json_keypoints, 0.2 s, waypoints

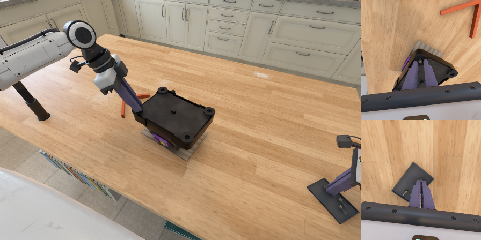R 531 -307 19, 0 -1 -100, 98 -22 0, 4. L 485 358 150, 18 -32 -93, 88 48 1, 17. Base. Head 25 47. Camera 142 34 557, 62 29 -73, 42 -91 0
{"right": {"points": [531.2, -306.3, 138.9, 519.3, -304.4, 18.9, 542.3, -309.6, 18.8]}, "left": {"points": [462.6, 396.7, 261.6, 500.8, 366.9, 150.2, 468.3, 349.2, 149.9]}, "base": [0.0, 0.0, 0.000], "head": [0.435, 0.821]}

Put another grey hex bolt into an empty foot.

{"right": {"points": [531.3, -306.3, 139.3, 521.1, -304.8, 19.4, 540.6, -309.2, 19.3]}, "left": {"points": [462.7, 393.9, 276.0, 501.0, 364.1, 164.7, 468.5, 346.4, 164.4]}}
